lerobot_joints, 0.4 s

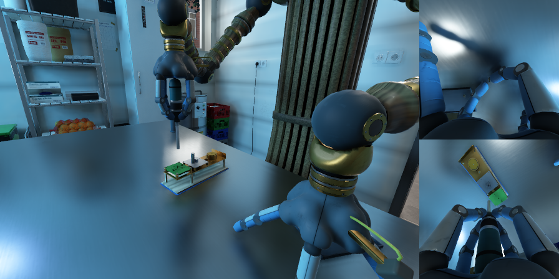R joints 16 40 -54 95 35 -116 30, 668 -25 229, 1 0 -100, 96 28 1, 24, tips 0 -21 178, 21 1 178, -2 23 178, -23 -1 178. L joints 66 51 -98 81 51 -78 -143, 644 422 7, 0 0 -100, 96 27 0, 14, tips 0 17 163, 145 0 158, 0 -16 163, -146 0 157. Torso joints 473. Base. Camera 945 519 345, -57 -76 -32, -80 60 1
{"right_j1.pos": 16.3, "right_j2.pos": 39.6, "right_j3.pos": -53.5, "right_j4.pos": 95.0, "right_j5.pos": 34.6, "right_j6.pos": -115.9, "right_j7.pos": 30.5, "right_grip.pos": 12, "right_thumb_x.pos": 0.0, "right_thumb_y.pos": -21.1, "right_thumb_z.pos": 178.1, "right_index_x.pos": 20.5, "right_index_y.pos": 1.0, "right_index_z.pos": 177.7, "right_middle_x.pos": -1.5, "right_middle_y.pos": 22.9, "right_middle_z.pos": 177.8, "right_ring_x.pos": -23.2, "right_ring_y.pos": -1.1, "right_ring_z.pos": 177.8, "left_j1.pos": 66.3, "left_j2.pos": 50.6, "left_j3.pos": -97.7, "left_j4.pos": 80.7, "left_j5.pos": 51.4, "left_j6.pos": -77.8, "left_j7.pos": -143.1, "left_grip.pos": 7, "left_thumb_x.pos": 0.0, "left_thumb_y.pos": 16.6, "left_thumb_z.pos": 163.1, "left_index_x.pos": 145.4, "left_index_y.pos": -0.1, "left_index_z.pos": 158.2, "left_middle_x.pos": 0.1, "left_middle_y.pos": -16.5, "left_middle_z.pos": 162.7, "left_ring_x.pos": -146.3, "left_ring_y.pos": 0.0, "left_ring_z.pos": 157.1, "t1.pos": 473.3, "forward.pos": 0.0, "left.pos": 0.0, "turn_left.pos": 0.0}

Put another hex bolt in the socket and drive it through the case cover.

{"right_j1.pos": 16.2, "right_j2.pos": 39.6, "right_j3.pos": -53.5, "right_j4.pos": 95.0, "right_j5.pos": 34.7, "right_j6.pos": -116.0, "right_j7.pos": 30.5, "right_grip.pos": 5, "right_thumb_x.pos": 2.0, "right_thumb_y.pos": 8.0, "right_thumb_z.pos": 158.2, "right_index_x.pos": -18.5, "right_index_y.pos": 1.0, "right_index_z.pos": 147.7, "right_middle_x.pos": 0.3, "right_middle_y.pos": -15.1, "right_middle_z.pos": 149.8, "right_ring_x.pos": 14.8, "right_ring_y.pos": -0.1, "right_ring_z.pos": 149.8, "left_j1.pos": 66.0, "left_j2.pos": 50.3, "left_j3.pos": -97.8, "left_j4.pos": 80.0, "left_j5.pos": 51.1, "left_j6.pos": -77.3, "left_j7.pos": -143.3, "left_grip.pos": 7, "left_thumb_x.pos": 0.0, "left_thumb_y.pos": 16.7, "left_thumb_z.pos": 163.1, "left_index_x.pos": 145.7, "left_index_y.pos": -0.1, "left_index_z.pos": 158.0, "left_middle_x.pos": 0.1, "left_middle_y.pos": -16.6, "left_middle_z.pos": 162.7, "left_ring_x.pos": -146.0, "left_ring_y.pos": 0.0, "left_ring_z.pos": 157.2, "t1.pos": 473.5, "forward.pos": 0.2, "left.pos": 0.2, "turn_left.pos": 0.0}
